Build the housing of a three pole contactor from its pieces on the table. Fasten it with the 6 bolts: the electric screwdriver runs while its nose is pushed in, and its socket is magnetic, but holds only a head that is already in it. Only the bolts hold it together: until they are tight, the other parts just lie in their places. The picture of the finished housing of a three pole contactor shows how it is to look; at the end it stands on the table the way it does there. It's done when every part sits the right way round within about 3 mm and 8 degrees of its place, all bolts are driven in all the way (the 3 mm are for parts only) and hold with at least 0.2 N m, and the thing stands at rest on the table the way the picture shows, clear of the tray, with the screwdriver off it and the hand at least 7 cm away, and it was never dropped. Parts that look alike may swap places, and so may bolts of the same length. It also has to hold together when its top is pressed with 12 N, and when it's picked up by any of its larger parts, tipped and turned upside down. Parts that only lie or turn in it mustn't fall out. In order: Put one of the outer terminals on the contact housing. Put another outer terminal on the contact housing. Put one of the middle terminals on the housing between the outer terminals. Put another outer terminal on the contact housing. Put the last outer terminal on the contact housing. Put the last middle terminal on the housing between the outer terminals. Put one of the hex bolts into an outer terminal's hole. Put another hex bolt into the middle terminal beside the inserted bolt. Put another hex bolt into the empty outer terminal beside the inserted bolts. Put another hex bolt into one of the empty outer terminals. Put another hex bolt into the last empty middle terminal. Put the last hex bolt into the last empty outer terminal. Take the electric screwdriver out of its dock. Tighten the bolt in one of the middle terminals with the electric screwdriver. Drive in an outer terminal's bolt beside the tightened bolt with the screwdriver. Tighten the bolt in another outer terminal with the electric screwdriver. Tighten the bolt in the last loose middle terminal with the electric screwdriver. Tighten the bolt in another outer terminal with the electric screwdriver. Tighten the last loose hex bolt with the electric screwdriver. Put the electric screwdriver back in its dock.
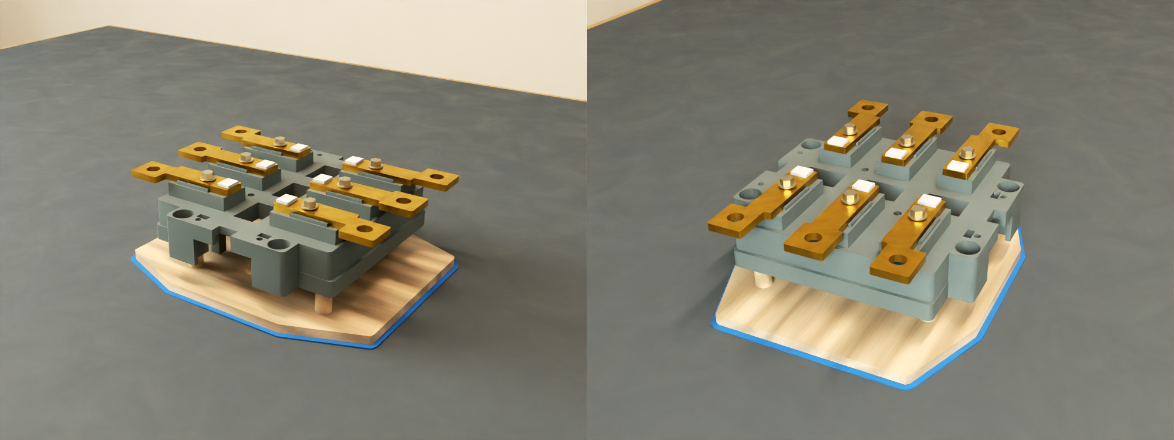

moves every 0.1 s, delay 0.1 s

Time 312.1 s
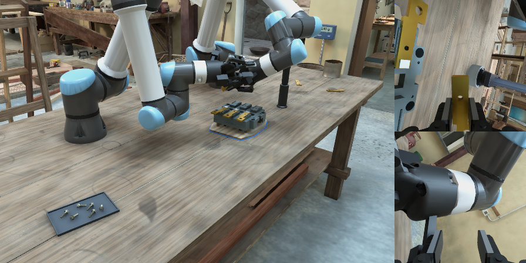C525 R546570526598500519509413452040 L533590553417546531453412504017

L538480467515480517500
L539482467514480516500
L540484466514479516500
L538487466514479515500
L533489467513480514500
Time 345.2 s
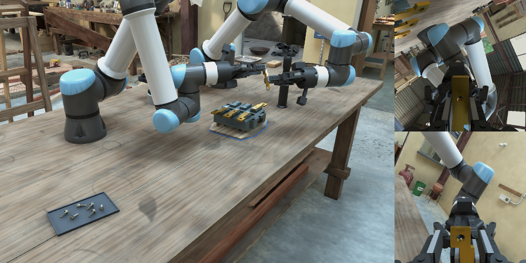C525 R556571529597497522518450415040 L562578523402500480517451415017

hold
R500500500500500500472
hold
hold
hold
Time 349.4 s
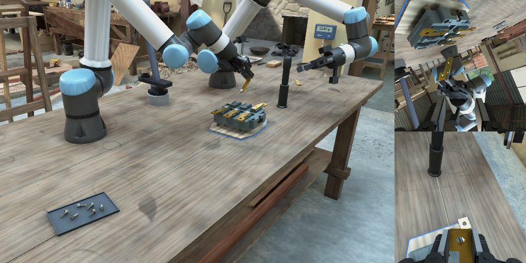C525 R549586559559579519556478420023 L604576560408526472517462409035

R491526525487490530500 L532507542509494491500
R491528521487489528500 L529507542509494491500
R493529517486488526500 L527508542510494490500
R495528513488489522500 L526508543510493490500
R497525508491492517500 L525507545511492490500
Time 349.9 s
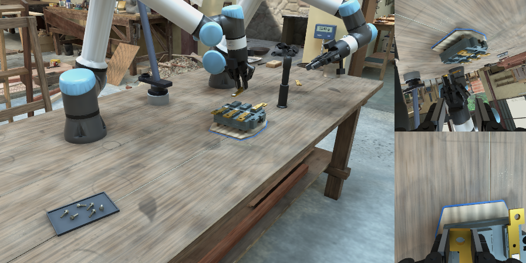C525 R545600570511599504578494437023 L620581582417545467523474406035

R499520504495495511500 L524508545511491491500
R500513502 L524508544511491491500
R500507500499499501500 L523509545512490491500
L520509545512489491500
R500500500 L519510547512489491500
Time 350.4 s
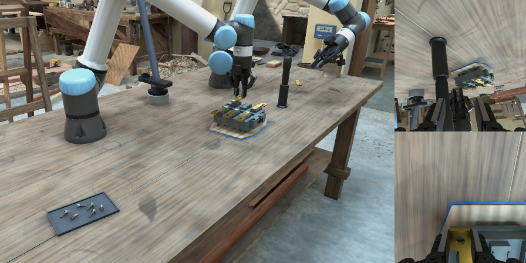C525 R545607571501600500581499441023 L632585604431563464536487408035

L518510547512489491500
L517510547513487491500
L516510547513487492500
L515510548513486492500
L514510550513485491500
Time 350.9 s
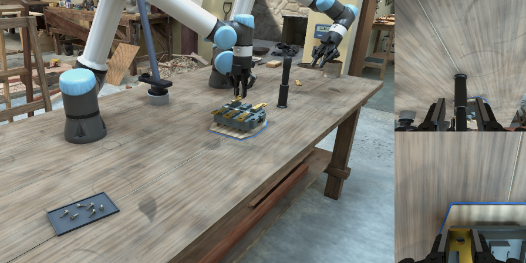C525 R545607571501600500581499441023 L643591633452581466559500419035

L511510549513485491500
L509512548513485492500
L507513548513484492500
L505513551514482492500
L501513550514482492500
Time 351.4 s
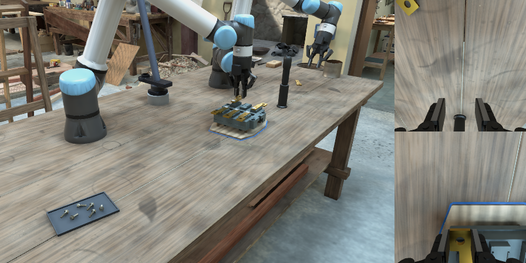C525 R545607571501600500581499441023 L648598659474593474581506442035

L498514550514481492500
L496516549514480492500
L494519548514479492500
L491522543514480492500
L490520533512483493500
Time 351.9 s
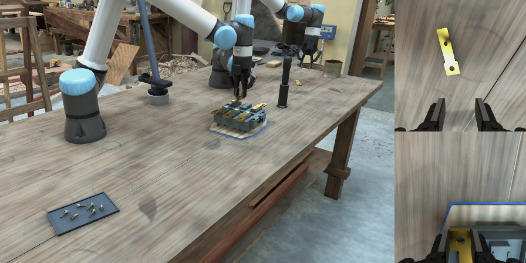C525 R545607571501600500581499441023 L647606683492599489596505473035

L491516523509488495500
L494509512505493497500
L497504505503497498500
hold
hold
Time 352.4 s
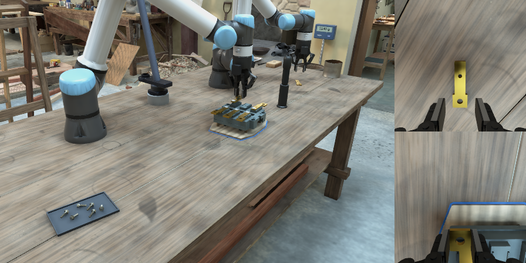C525 R545607571501600500581499441023 L643612692500600499599500489035

hold
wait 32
R500501500
R499502500501501500500
R499504501501501501500
R500504501
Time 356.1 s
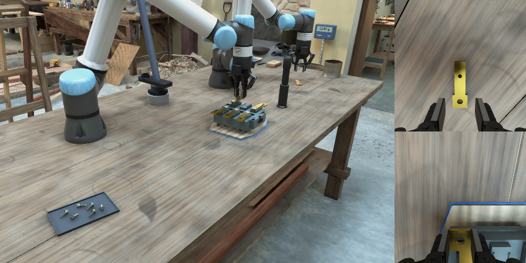C525 R545608571501600501580500440023 L643612692500600500599500489035

R500504500
R501503500
R501502500
R500502500
hold
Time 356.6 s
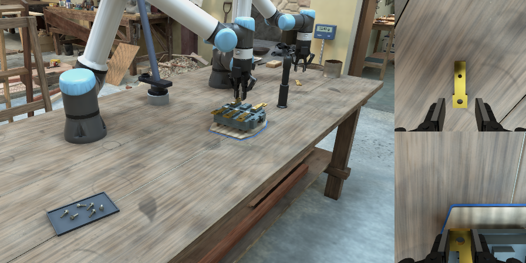C525 R545609571500600501580500440023 L643612692500600500599500489035

hold
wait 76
R500500500501500500514 L500502500
R500500500501500500511 L500507500
R500500500500500500500 L500513501
R500497500 L499522502
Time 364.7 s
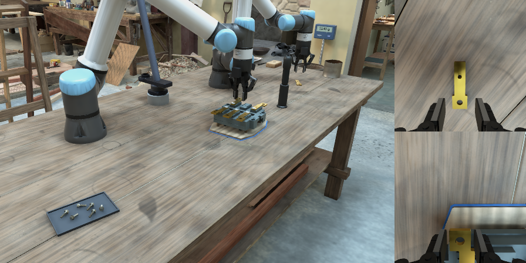C525 R545610571500600501580501440034 L643614692500600500599500489035

R500493500 L499528502
R501484500501501498500 L500526502
R501476498502502496508 L500521501
R501471494506506489500 L499514500
R501470490510510482500 L499508500
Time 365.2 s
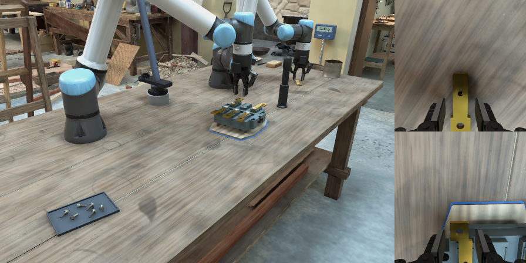C525 R545602571505600504579498438043 L643626693500600500599500489035

R502469484512512477500 L500503500
R502470480513512474500 L500502500500500500474
R502471476513511471500
R502472473512510470500
R503475470510509470500
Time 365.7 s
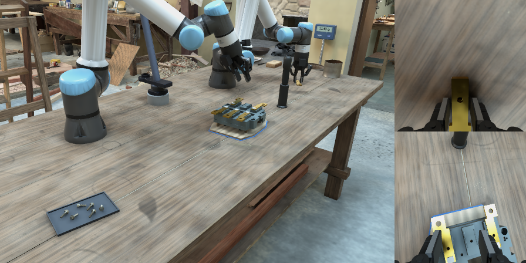C525 R546587562547587518561482423042 L643628693500600500599500489017

R503476467509507470500
R503478465508505469500
R503480464505504468500
R502483463503503469500
R502487462501501470500
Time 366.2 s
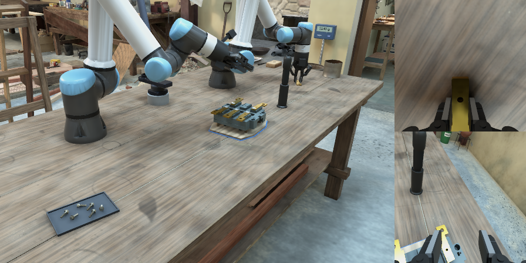C525 R546572542590540519534465413042 L643628693500600500599500489017

R502493462498500471500
R502499466497499474500
R502503477498499482500
R501504488498499489500
R501503495
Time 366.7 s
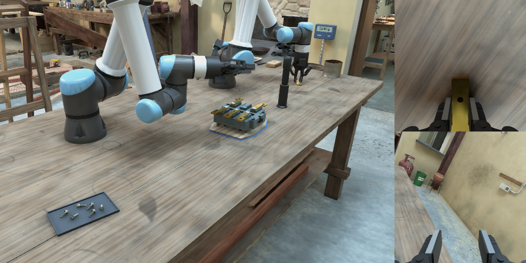C525 R546570527598504518518451415042 L643628693500600500599500489017

hold
hold
hold
hold
R500500500
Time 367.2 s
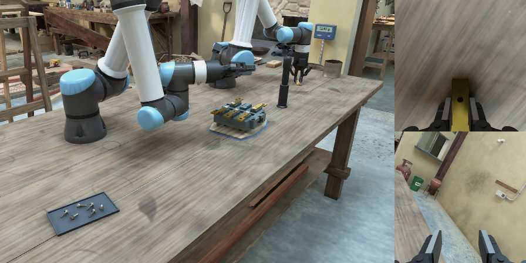C525 R546570526598499519516449415042 L643628693500600500599500489017

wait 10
L500500500
L501497499
L501492498500501500500
L504483493498504502500
L508476487495508503500
L513473475491514505500
L514474465489518507500
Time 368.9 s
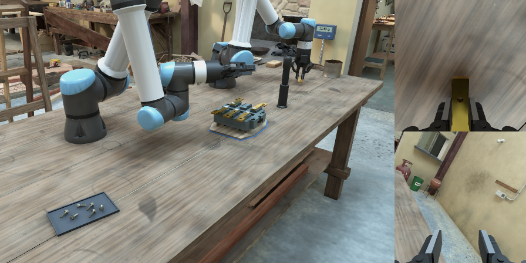C525 R546570526598499519516449415042 L645620689497600495598502481017

L512475457488520508500
L509478455487520507500
L506481452486519507500
L504483450486518508500
L500485449486518508500
